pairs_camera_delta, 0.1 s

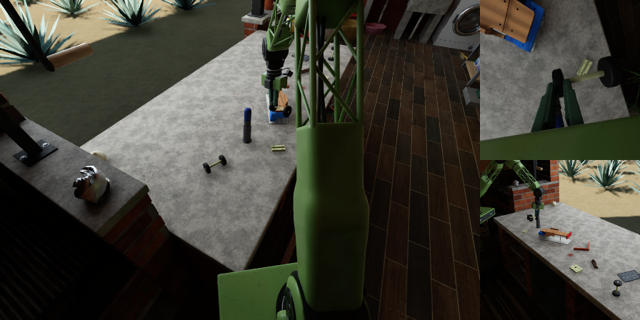R 157 -259 997, 8 76 64, 66 44 -61, 13. Base. Head -8 48. Camera 739, 0 -67 -74

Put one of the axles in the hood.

position x=+5 y=-31 z=+28 rotation rx=-2.0 ry=-12.6 rz=-8.8 grip=-13 | base forward=+0 left=+0 turn_left=+0.0 | head pan=+0.1 tilt=+0.0
